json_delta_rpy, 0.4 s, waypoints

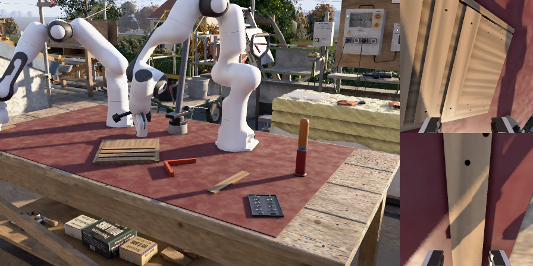R 534 -784 780, -1 1 -100, 11 -99 -1, 50. L 366 48 874, -26 -40 -88, -50 -72 47, 55. Camera 1625 1195 1341, -80 -52 -28, -55 84 1

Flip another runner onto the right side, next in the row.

{"right": {"position": {"x": 0.0, "y": -0.9, "z": -5.3}, "rotation": {"roll": 0.0, "pitch": -0.2, "yaw": 0.0}, "grip": 0.14}, "left": {"position": {"x": 18.4, "y": 16.4, "z": 34.6}, "rotation": {"roll": -24.3, "pitch": 15.8, "yaw": 12.0}}}
